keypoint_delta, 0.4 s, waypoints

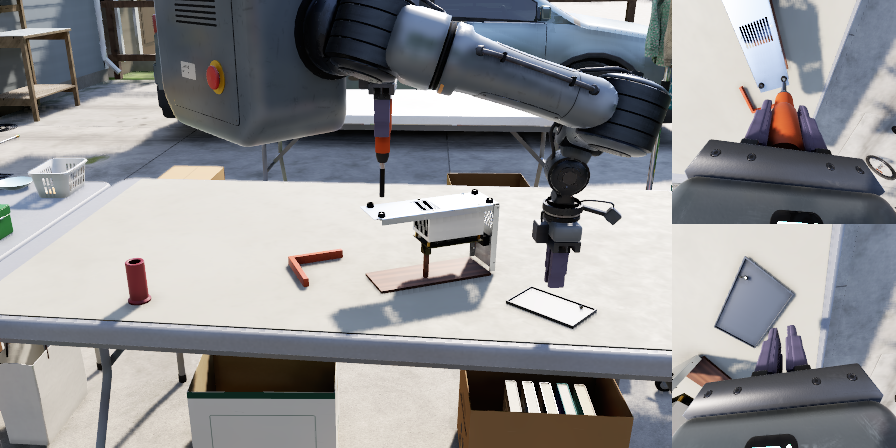R 401 548 1130, 0 100 0, -1 0 -100, 12. L 86 289 1282, -1 100 0, -14 0 -99, 35. Base. Camera 642, -1 36 93, 100 2 0

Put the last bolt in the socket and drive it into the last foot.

R519508511516501496483501506 L500499500501501510499501490
